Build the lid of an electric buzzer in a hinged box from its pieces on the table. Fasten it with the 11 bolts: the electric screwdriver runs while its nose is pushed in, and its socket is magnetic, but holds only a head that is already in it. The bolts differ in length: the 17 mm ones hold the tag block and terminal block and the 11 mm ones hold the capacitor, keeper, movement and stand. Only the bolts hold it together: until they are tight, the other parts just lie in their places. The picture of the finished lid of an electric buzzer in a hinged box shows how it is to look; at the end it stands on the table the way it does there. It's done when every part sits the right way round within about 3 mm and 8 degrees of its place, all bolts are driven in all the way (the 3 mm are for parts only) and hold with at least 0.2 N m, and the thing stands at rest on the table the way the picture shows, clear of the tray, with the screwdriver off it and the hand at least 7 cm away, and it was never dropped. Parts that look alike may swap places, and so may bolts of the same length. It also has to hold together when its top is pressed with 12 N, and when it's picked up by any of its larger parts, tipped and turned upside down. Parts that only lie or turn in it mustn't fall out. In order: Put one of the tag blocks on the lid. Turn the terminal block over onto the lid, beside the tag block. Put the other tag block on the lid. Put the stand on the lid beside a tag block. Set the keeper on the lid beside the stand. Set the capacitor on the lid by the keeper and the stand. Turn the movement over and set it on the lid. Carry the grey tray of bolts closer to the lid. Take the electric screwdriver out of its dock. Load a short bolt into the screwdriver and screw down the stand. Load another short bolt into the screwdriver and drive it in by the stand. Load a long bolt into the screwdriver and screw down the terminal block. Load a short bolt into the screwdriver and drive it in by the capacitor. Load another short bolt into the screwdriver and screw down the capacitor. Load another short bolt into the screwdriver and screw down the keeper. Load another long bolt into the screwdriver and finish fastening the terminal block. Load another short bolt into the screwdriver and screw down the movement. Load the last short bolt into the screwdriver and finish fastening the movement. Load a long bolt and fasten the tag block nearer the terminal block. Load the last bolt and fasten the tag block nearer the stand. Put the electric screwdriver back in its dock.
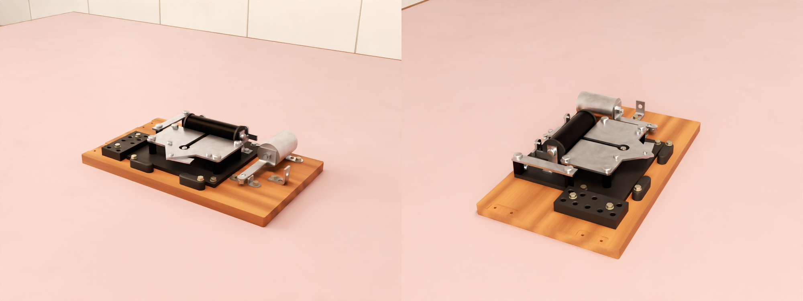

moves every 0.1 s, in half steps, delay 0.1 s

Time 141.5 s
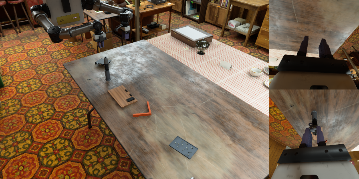C538 R422700652507599491585499552017e341663638 L471701699500600499445500584035e473673779

B520500500
B532500500
B544500500
B553500500
B560500500
